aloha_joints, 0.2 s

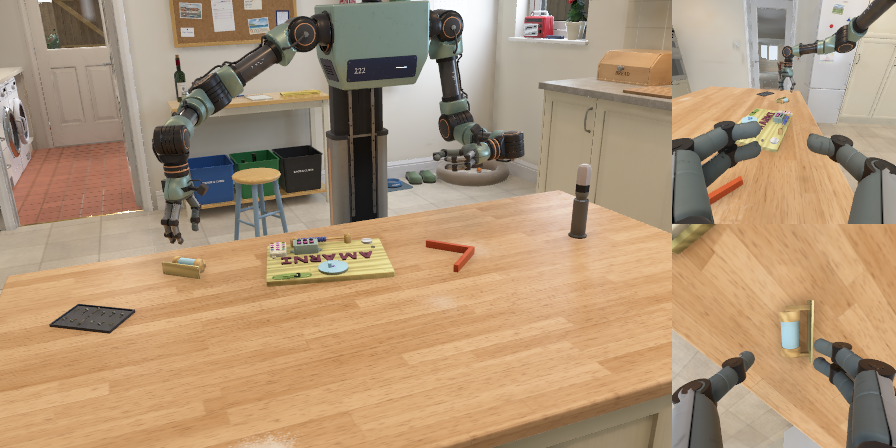R joints 2 62 66 64 -82 19, 386 -660 104, 0 2 -100, 77 -64 -1, 65, tips 0 -41 146, 12 41 147, -12 41 147. L joints -3 8 97 93 -89 4, 405 45 207, 0 -100 -9, -100 0 0, 44, tips 0 31 130, 12 -30 131, -12 -30 131. Torso joints 762. Base. Camera 1842 -748 617, -89 30 -34, 33 94 -4
[-0.048, 0.146, 1.699, 1.631, -1.553, 0.078, 0.35, 0.000, 0.031, 0.130, 0.012, -0.030, 0.131, -0.012, -0.030, 0.131, 0.037, 1.091, 1.156, 1.124, -1.427, 0.326, 0.52, 0.000, -0.041, 0.146, 0.012, 0.041, 0.147, -0.012, 0.041, 0.147, 0.762, 0.000, 0.000, 0.000]

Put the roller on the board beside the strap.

[-0.048, 0.160, 1.692, 1.650, -1.552, 0.071, 0.36, 0.000, 0.031, 0.130, 0.012, -0.030, 0.131, -0.012, -0.031, 0.131, 0.019, 1.102, 1.186, 1.132, -1.426, 0.351, 0.52, 0.000, -0.042, 0.146, 0.012, 0.041, 0.147, -0.012, 0.041, 0.147, 0.762, 0.000, -0.030, 0.000]
